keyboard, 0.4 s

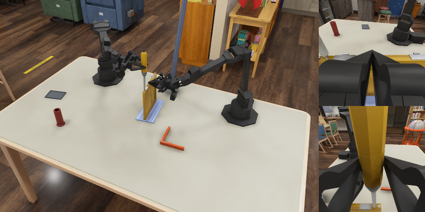R -72 725 1255, 94 20 -26, -26 -2 -97, 32. L -48 870 1317, -88 31 35, 37 0 93, 0. Camera 1843, 0 62 79, 100 0 0

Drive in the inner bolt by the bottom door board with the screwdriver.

R> s1 x4
